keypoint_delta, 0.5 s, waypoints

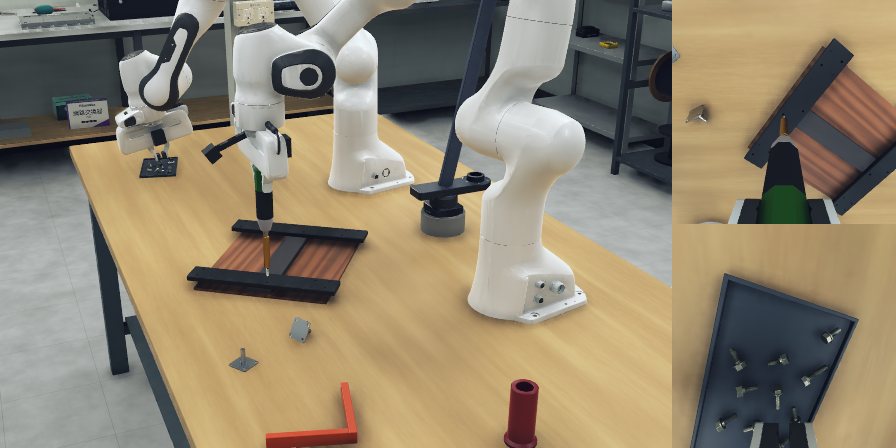R -485 747 2276, 16 98 8, 89 -18 42, 7. L -142 555 1527, -1 100 0, -38 -1 93, 30. Camera 789, 0 39 92, 100 1 0

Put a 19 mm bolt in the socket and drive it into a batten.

R501510499494500499503499502 L500499500511500473489500527
